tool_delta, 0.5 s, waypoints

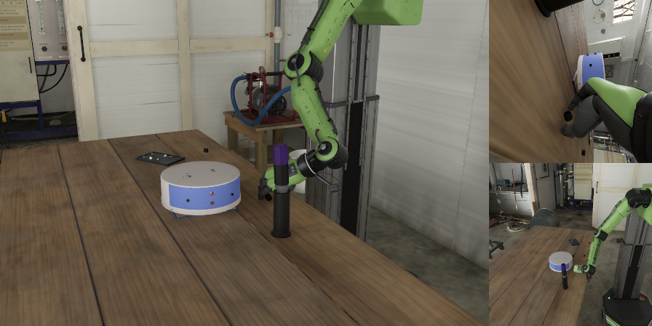R 66 493 1233, -30 72 63, -92 -6 -38, 21, tips 14 20 125, 15 70 125, 6 43 74, -10 40 66. Base. Camera 508, 0 31 95, 100 1 0

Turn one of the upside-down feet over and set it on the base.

R500501501514483505497t503503500i500500500m500500499r500500500 B500500500
